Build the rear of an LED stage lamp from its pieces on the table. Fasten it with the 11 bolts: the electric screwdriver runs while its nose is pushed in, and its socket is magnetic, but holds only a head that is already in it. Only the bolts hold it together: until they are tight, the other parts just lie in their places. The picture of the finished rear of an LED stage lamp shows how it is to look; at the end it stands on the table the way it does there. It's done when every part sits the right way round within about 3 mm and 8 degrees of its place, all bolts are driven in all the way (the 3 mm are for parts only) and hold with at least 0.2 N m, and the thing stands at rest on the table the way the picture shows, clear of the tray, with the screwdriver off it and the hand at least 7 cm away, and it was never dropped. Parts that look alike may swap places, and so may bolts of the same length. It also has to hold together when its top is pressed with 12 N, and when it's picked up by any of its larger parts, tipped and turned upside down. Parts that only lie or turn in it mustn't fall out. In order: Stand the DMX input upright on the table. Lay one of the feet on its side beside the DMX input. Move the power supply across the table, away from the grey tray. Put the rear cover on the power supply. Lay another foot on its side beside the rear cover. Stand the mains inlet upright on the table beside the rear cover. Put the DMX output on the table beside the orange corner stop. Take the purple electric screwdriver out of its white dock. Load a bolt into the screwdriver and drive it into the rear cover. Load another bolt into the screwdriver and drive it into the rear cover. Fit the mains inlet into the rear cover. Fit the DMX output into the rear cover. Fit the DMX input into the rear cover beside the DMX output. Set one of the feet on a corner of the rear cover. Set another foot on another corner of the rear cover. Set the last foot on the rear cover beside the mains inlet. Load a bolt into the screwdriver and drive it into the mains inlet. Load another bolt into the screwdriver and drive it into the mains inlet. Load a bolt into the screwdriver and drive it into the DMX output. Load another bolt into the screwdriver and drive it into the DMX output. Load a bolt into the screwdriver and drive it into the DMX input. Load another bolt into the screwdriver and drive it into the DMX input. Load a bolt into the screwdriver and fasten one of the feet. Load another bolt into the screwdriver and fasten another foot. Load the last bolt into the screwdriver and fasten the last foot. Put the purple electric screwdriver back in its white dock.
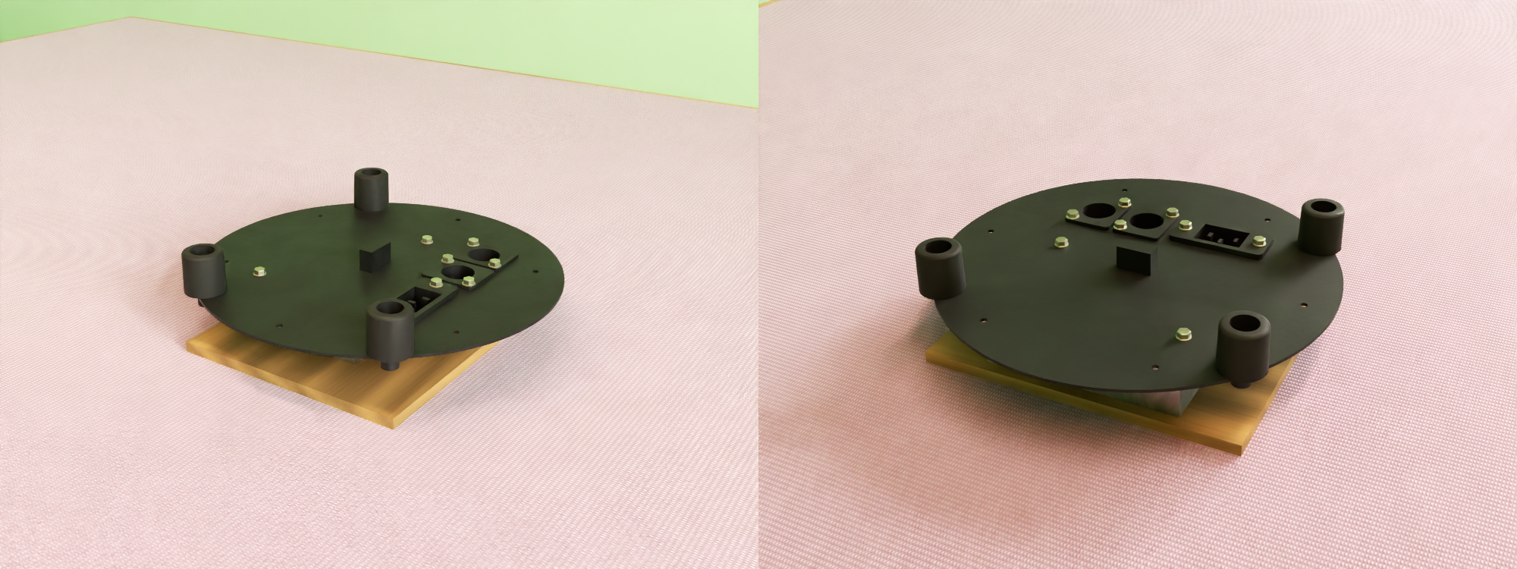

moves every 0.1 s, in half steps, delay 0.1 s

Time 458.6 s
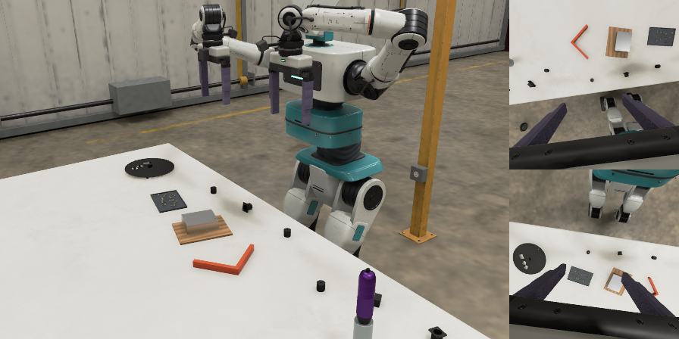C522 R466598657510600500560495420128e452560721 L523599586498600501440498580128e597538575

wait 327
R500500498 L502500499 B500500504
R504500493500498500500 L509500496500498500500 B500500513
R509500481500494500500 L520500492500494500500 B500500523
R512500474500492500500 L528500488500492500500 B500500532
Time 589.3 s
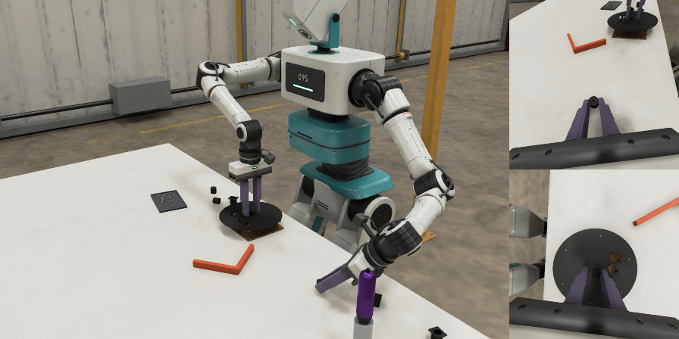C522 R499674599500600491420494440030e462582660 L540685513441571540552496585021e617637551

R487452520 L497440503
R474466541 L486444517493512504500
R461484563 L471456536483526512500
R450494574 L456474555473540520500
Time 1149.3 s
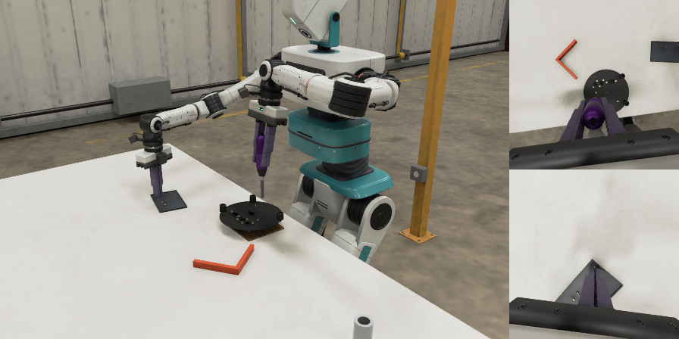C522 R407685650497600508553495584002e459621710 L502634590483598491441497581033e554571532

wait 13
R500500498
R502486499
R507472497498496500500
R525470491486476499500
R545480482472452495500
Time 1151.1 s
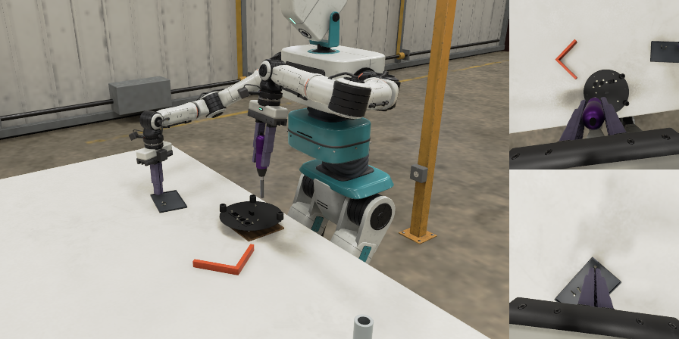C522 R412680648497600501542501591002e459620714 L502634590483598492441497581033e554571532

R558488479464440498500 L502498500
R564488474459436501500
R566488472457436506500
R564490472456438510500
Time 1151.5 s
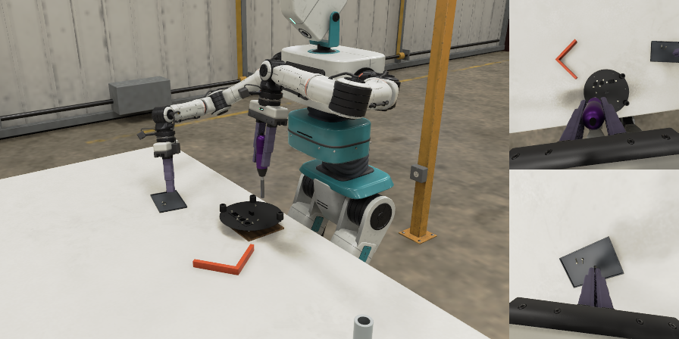C522 R427677642501595470494530595002e464622729 L503634590483598492441497581033e554571532

R564490474456438514500
R564490474454440520500e539514554
R563490476453444526500
R565490476452446528500
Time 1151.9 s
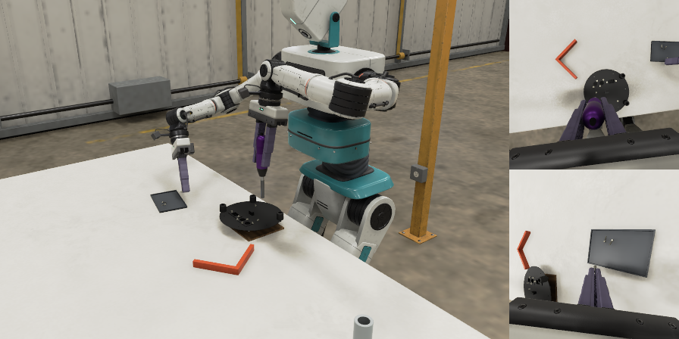C522 R443674637506580440449554567002e473625742 L503634590483598492441497581033e554571532

R565488476451450532500
R563486478450454536500 L497498503
R563484478450456539500 L487498520e476490515
R562484480449460543500e557532520 L472498541
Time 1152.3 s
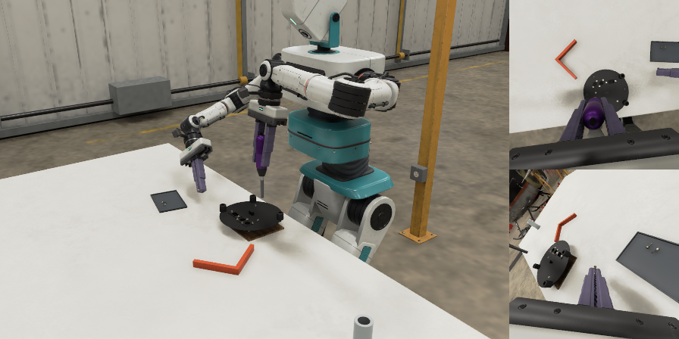C522 R459670634512554417417551522002e483627750 L501634593483598491441497581033e552570534

R562486482448466545500 L455500561
R562486482448468547500 L445502575
R561484484447472551500 L442498581
R561484484447478551500 L444496581
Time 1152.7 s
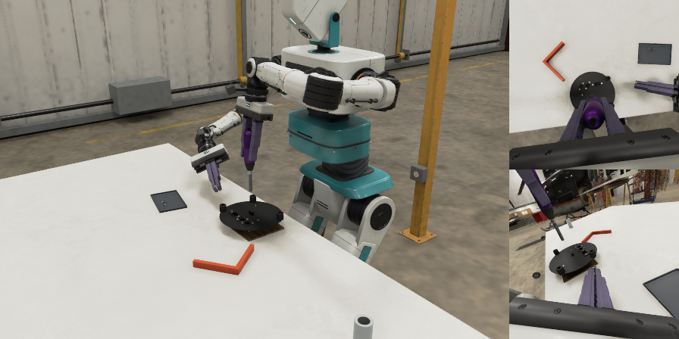C522 R472668633517527405403524490002e498637752 L490635607484598491441498581033e536569546

R551486485457486543500 L444494581
R537490490468490531500 L444496581
R520494494481494518500 L450500570
L462506555
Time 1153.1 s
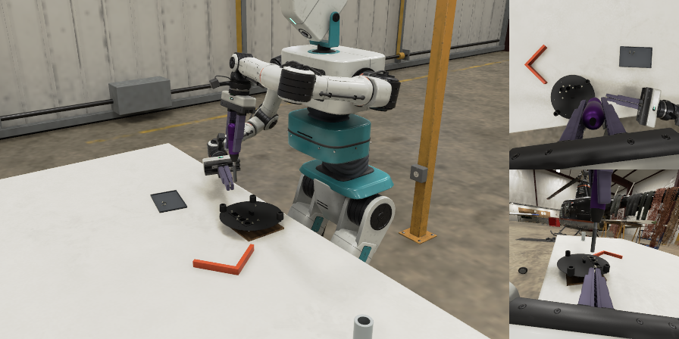C522 R481667631520506402402495480002e511645748 L477635626484598491441498581033e523569563

L480512530
L494514509
L500508500500498500500
L500500498500498500500
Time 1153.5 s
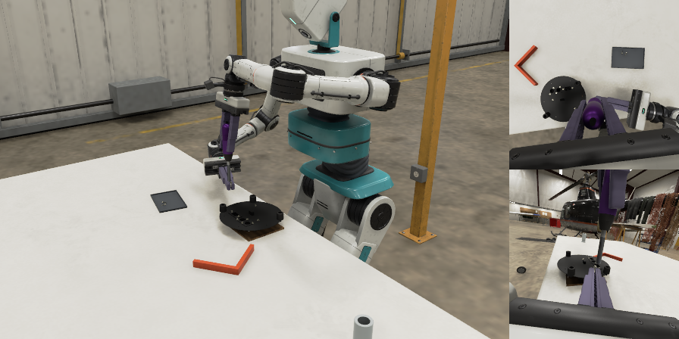C522 R481667631520506402402495480002e511645748 L476637628484598491440497580033e521570567

L500498500
hold
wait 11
L502498500
L503500503
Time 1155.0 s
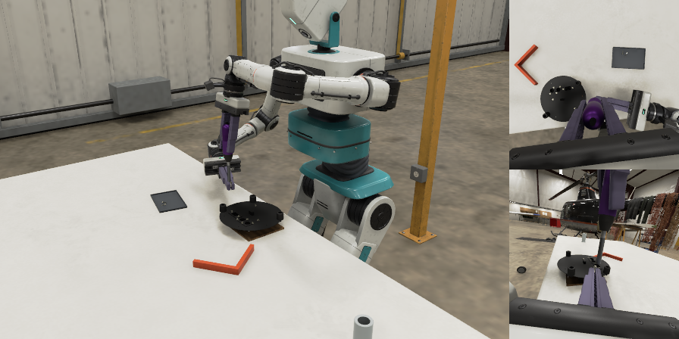C522 R481667631520507402402495480002e510645748 L476638628483598491440497580033e521570567

L507502506
L506504508
L505504505
L501504502
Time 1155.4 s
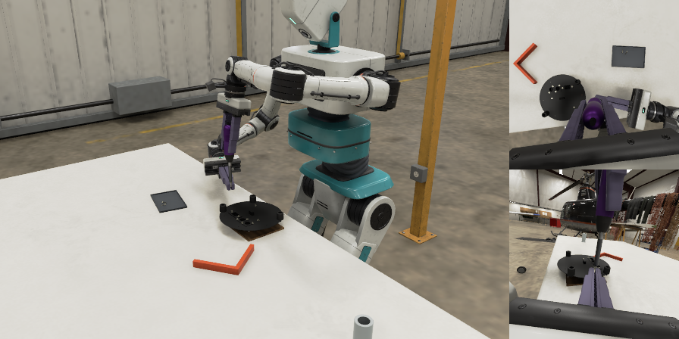C522 R481667631520507402402495480002e510645748 L477639630483598491440497580033e520570568

L500504502
hold
hold
hold
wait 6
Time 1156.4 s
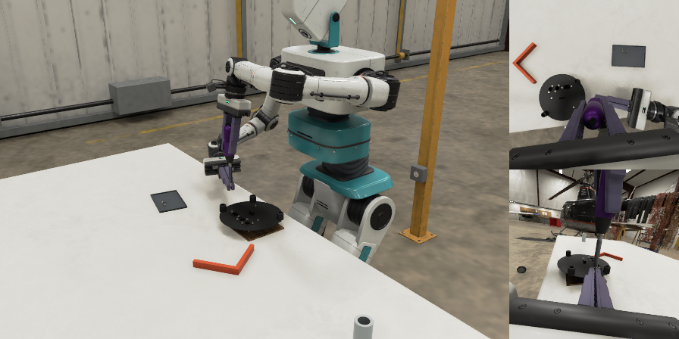C522 R481667631520507402402495480002e510645748 L477639630484598491440497580033e520571568

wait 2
L500504500
L500508500
L500512500
L500514500
L500514500
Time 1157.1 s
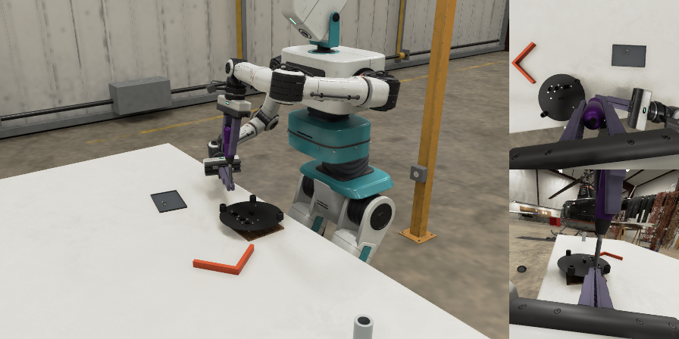C522 R481668631520508402402495480002e510645748 L477640630484598491440497580033e520571568

L500512500
L500510500
hold
hold
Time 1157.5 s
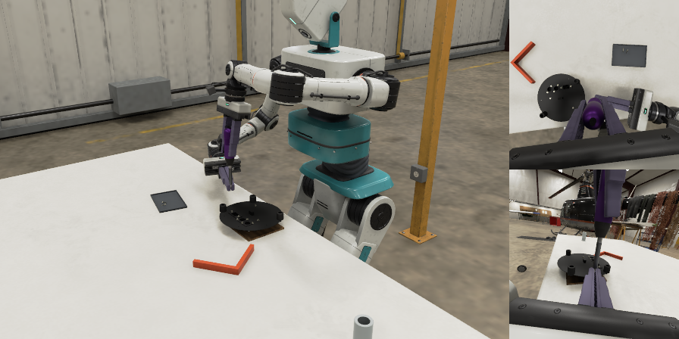C522 R481667631520507402402495480002e510645748 L477641630484598491440497580033e520572568

hold
hold
hold
L500502502
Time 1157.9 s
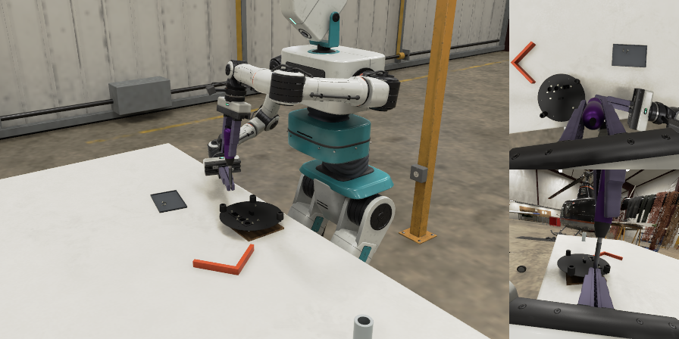C522 R481667631520508402402495480002e510645748 L477641630484598491440498580033e520572568

L501498502
L502496500
L500498500
L500500502
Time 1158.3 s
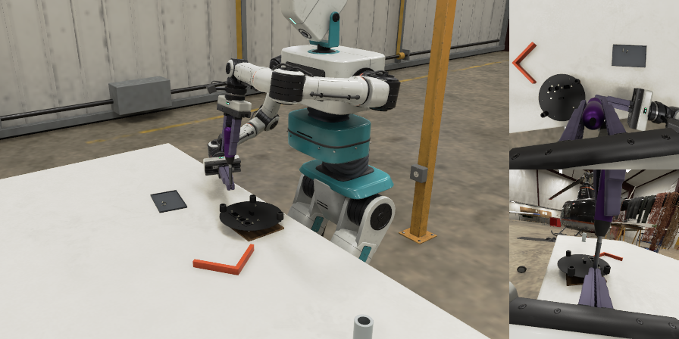C522 R481667631520507402402495480001e510645748 L477640630484598491440498580033e520571568

hold
hold
hold
hold
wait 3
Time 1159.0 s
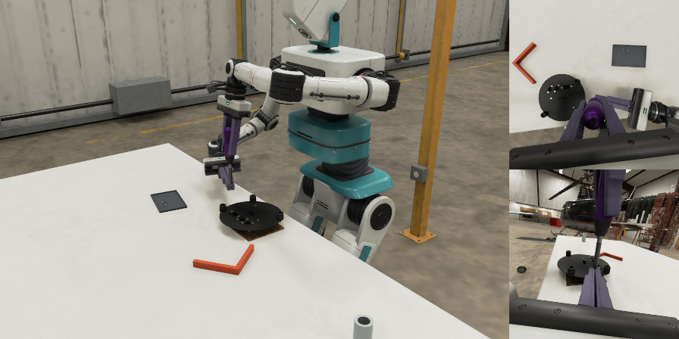C522 R481667631520507402402495480001e510645748 L477640630483598490440498580033e520571568

L500500500
R500498500500500500514
R500500500500500500511
hold
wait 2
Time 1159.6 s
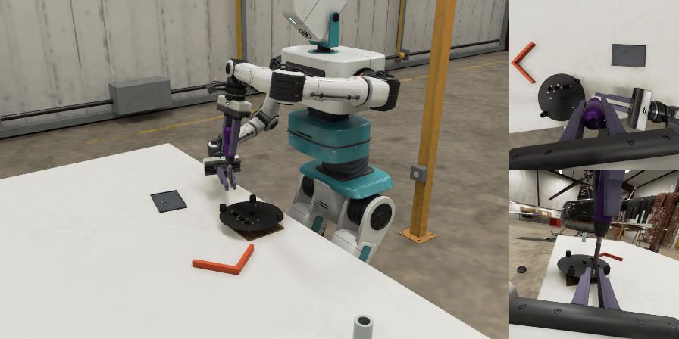C522 R481667631520507402402495480012e510645748 L477641630484598491440497580033e520571568

R501504506
R499506512
R496506518
R496506518
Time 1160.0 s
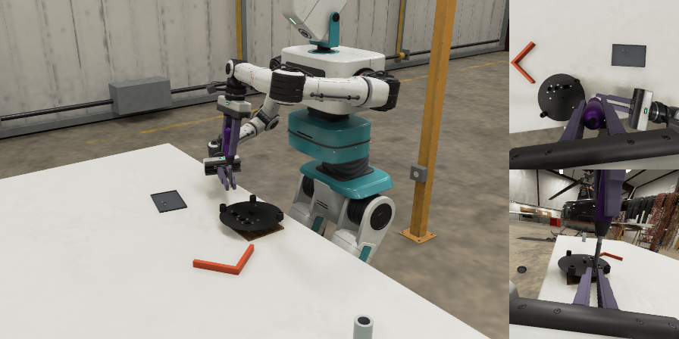C522 R480668634520507402402495480012e511645749 L477641630484598491440497580033e520571568

R497504512
hold
hold
hold
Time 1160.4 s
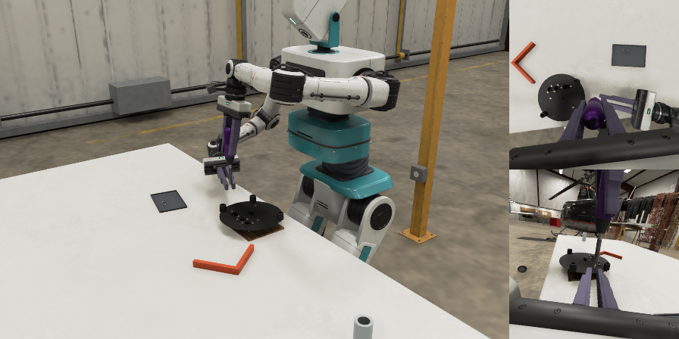C522 R480668635520507402402495480012e511644749 L477640630483598491440497580033e520571568

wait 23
R498500501 L502498499
R492500508503500503500 L515496487
R481502518506500508500 L530496470e520490466
R462508512520496519500 L546496453
R442510501536492531500 L561496442
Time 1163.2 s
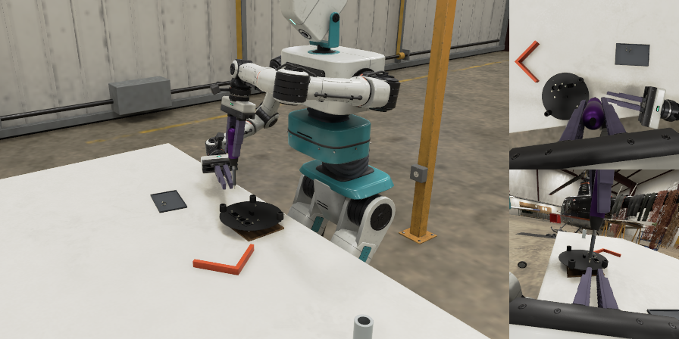C522 R476669637520516403403490478012e507642752 L483640624483598491440497580033e525570560

R431510498543490537500e408456497 L566496438
R428512499543488537500 L569498434
R426514499543486537500 L571498435
R424514500543484535500 L571498435
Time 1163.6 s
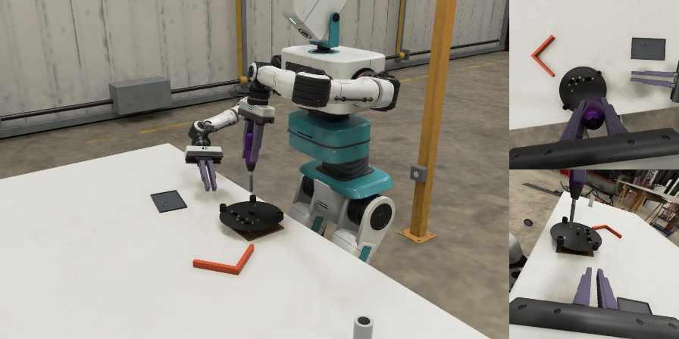C522 R460672636520551417411473462012e486633748 L498640609483598492440496580033e537570545

R425510503544482533500 L569498434
R425508503544480531500 L567500436
R425508503545480529500 L558504444
R425508503547478528500 L546510453
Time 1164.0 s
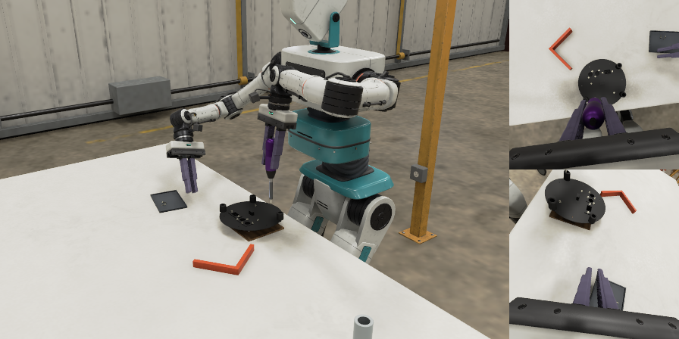C522 R444675637515580442426470440012e470628732 L512640596483598492440496580033e554572532

R425506503547474526500 L525518471
R427504503546474523500 L511524488
R431506504546474521500 L503526497
R437506504545474517500 L500520498
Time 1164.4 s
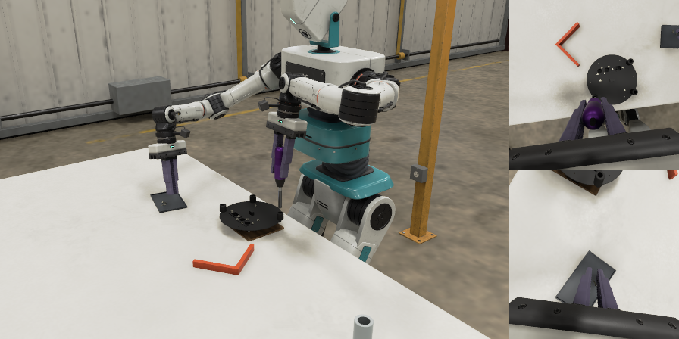C522 R427676638508597476445485418012e458621710 L516646592483598491440497580033e559575529

R454512502530482511500 L500510500
R476522498513492505500
R492528498
R500524498500500502500 L500498500
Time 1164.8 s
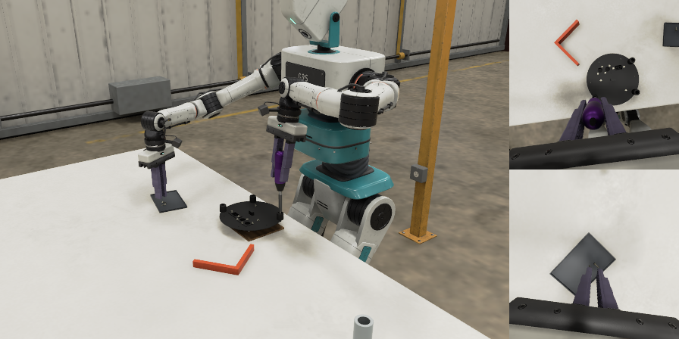C522 R420680638505600492452495412012e456618699 L516647592484598491440497580033e559576529

R502516499
hold
hold
hold
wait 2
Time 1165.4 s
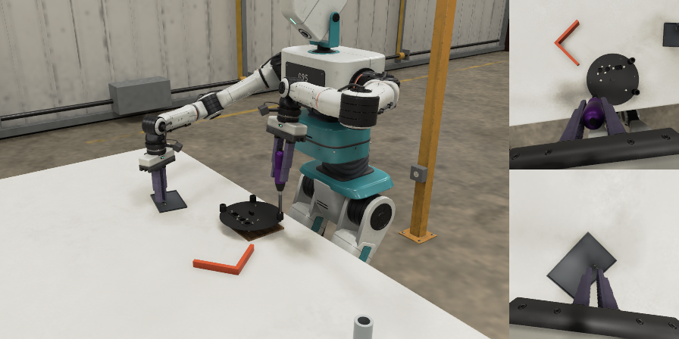C522 R421682638504600491452494412012e457618700 L516647592483598491440497580033e559576529

hold
hold
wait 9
L500502500
L500506500
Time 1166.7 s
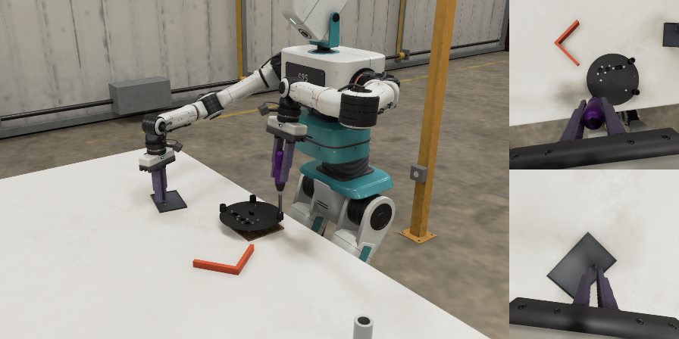C522 R421682638504600491452494412012e457619700 L516648591483598491440497580033e559577529

L500506500
L500504500
L500504500
L500504500
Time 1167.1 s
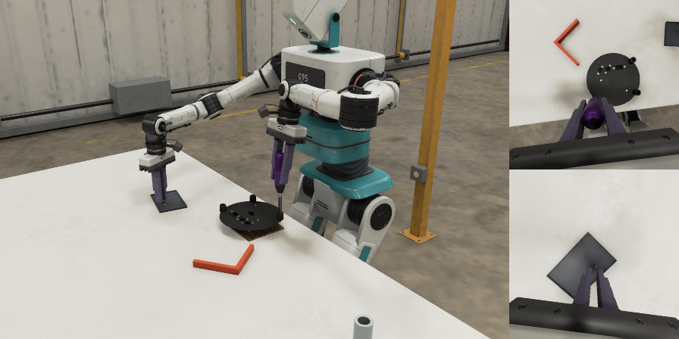C522 R421682638504600491452494412012e457619700 L516649591483598491440497580033e559578529

hold
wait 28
L500500500
L500502500
L502502500
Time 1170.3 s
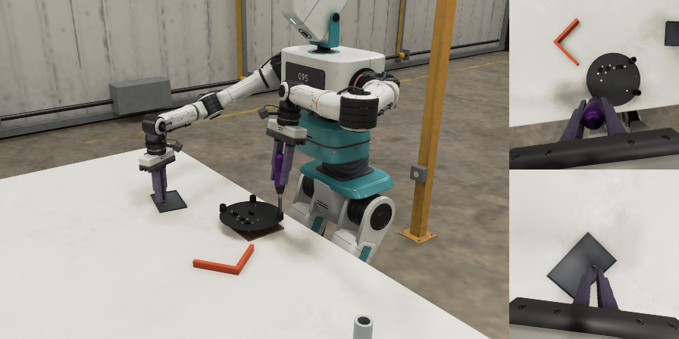C522 R421682638504600491452494412012e457619700 L516650591483598491440497580033e559578529

L501504502
L500504502
L500504500e502496500
hold
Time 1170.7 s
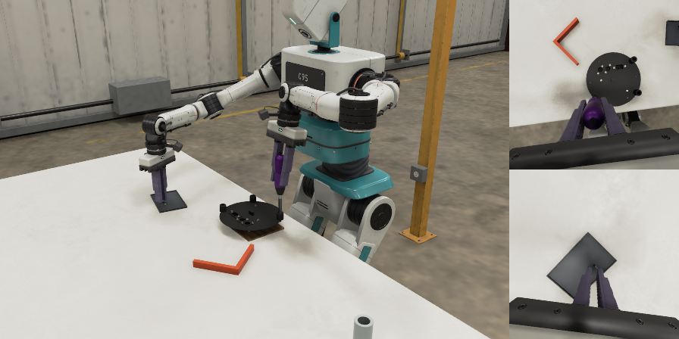C522 R421682638504600491452494412012e457619700 L516651592483598491440497580033e559578529

L502504500
hold
hold
hold
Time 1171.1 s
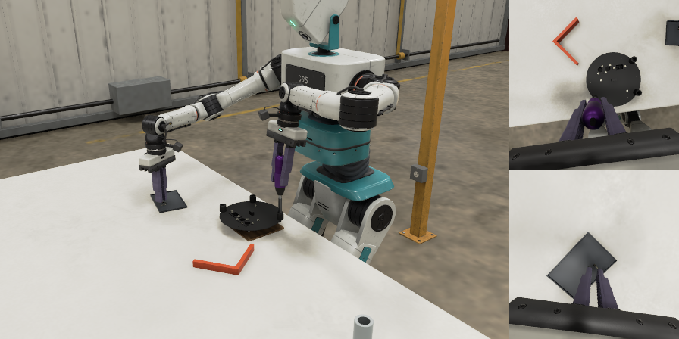C522 R421682638504600491452494412012e457620700 L516651592483598491440497580033e559578529

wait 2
L500502500
L500498498
L500496498
hold
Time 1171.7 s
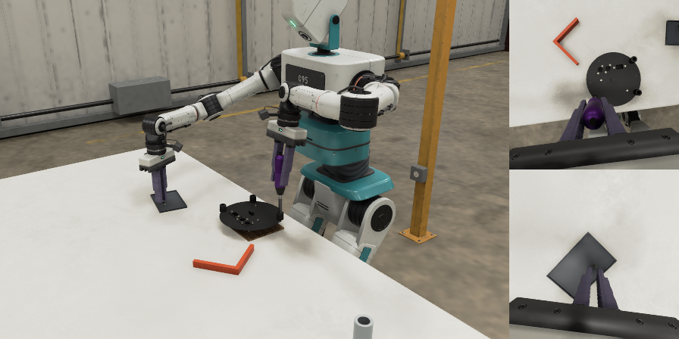C522 R421682638504600491452494412012e457620700 L516650591483598491440497580033e559578529

hold
L500500500
L500504500
hold
L500506500
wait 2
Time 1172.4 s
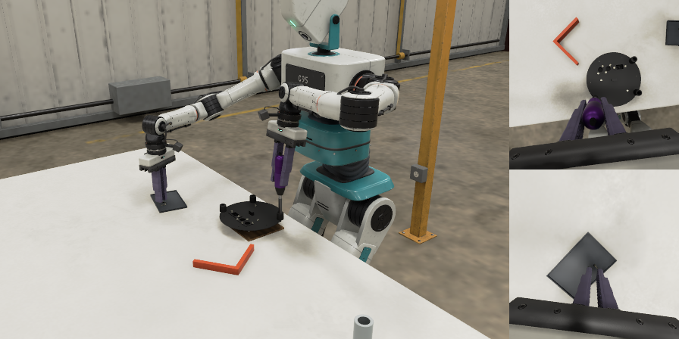C522 R421682638504600491452494412012e457620700 L516651591483598491440497580033e559578529

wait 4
L500502500
L500498500
L500498500
L498500500
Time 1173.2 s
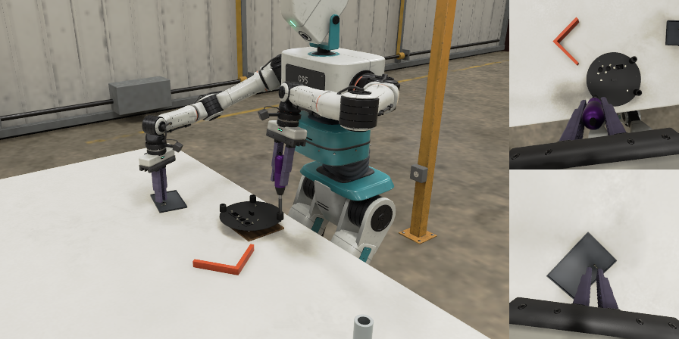C522 R421682638504600491452494412012e457620700 L516650591484598491440497580033e559578529

hold
L500502500
L500502500
L500504500
L500506500
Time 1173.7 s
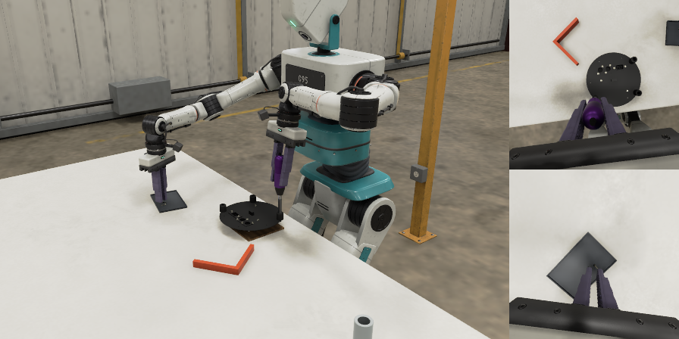C522 R421682638504600491452494412012e457620700 L516651591483598491440497580033e559578529

hold
hold
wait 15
R502500499
R508502494 L500506500
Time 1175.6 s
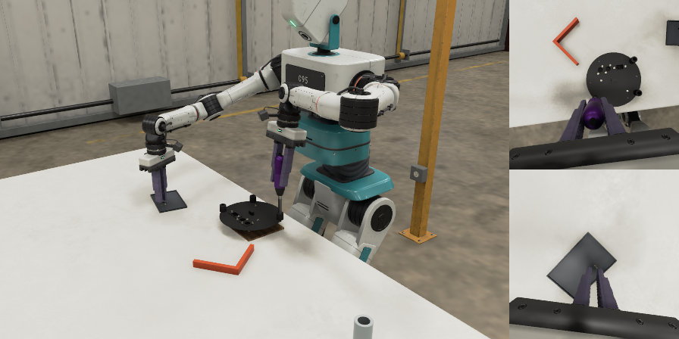C522 R421682638504600491452494412012e457620700 L516651591483598491440497580033e559578529

R517504490
R524506485 L500508498
R521508489 L500508498
R512512493 L500508500
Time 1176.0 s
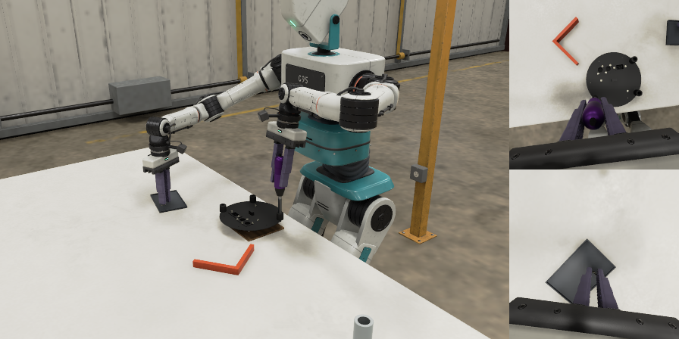C522 R426683635504600491452494412012e457621699 L516652591483598491440497580033e559578529

R505512497
R500510500
R498506500 L500508498
hold
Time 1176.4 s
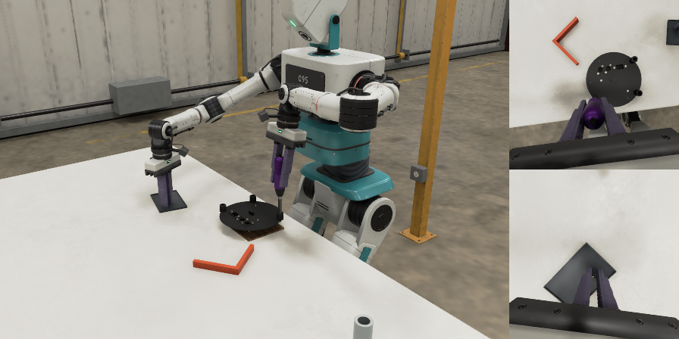C522 R426685635504600491452494412012e458622699 L516652591483598491440497580033e559578529

R500500500502500500488
hold
L500508500
hold
